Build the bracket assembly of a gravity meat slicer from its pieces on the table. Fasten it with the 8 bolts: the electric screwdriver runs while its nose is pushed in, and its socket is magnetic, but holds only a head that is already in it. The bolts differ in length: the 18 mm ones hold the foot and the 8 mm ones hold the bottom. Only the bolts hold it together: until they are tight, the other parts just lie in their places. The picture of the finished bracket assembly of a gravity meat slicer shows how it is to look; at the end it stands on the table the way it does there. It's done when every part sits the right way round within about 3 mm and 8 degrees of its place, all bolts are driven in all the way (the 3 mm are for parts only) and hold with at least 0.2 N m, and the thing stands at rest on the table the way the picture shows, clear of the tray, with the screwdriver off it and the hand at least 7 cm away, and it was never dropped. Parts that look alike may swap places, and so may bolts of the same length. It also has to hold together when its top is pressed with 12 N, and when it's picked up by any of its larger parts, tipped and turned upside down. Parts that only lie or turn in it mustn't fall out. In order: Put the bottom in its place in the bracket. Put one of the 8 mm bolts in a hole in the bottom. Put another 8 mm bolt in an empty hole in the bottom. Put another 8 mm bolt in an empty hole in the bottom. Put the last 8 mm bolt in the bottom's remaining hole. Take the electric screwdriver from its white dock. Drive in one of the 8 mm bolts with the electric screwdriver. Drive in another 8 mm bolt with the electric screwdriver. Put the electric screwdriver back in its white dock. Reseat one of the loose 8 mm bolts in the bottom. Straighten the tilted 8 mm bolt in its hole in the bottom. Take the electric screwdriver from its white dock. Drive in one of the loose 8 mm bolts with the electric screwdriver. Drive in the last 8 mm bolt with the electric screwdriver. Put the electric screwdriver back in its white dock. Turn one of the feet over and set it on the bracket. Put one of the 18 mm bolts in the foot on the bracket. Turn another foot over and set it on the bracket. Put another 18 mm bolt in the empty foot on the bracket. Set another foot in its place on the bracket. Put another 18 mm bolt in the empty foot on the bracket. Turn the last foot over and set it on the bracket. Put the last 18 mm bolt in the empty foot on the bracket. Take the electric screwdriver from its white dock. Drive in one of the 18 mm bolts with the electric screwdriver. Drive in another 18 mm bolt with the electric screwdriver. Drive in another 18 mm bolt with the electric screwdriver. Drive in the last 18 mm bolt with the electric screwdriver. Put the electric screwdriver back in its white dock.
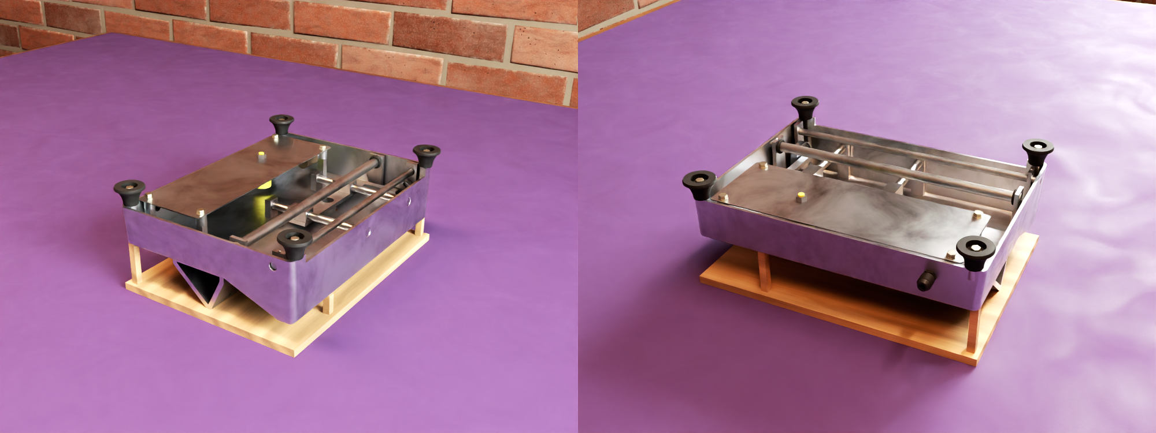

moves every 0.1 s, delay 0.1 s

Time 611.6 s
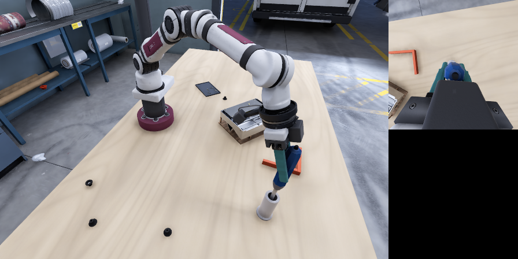C541 R557600320532592479445500416029

R500513500
R500514500
R500514501
R499513501
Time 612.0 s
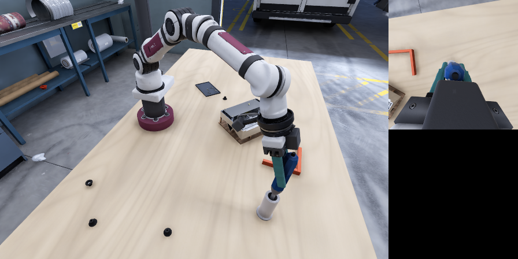C541 R557606320532592479445500416029

R499511500
R500509500
R500507500
R500505500
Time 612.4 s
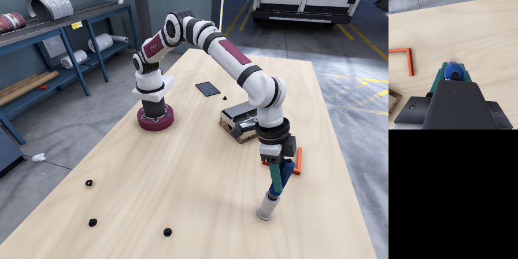C541 R557612320532592479445500416029

R500503500
R500501500
hold
hold
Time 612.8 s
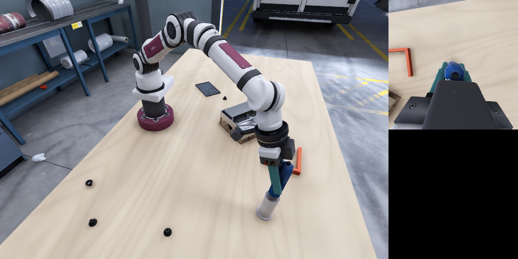C541 R557613320532592479445500416029

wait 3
R499500500
R499501500
R500502500
hold
R499501500
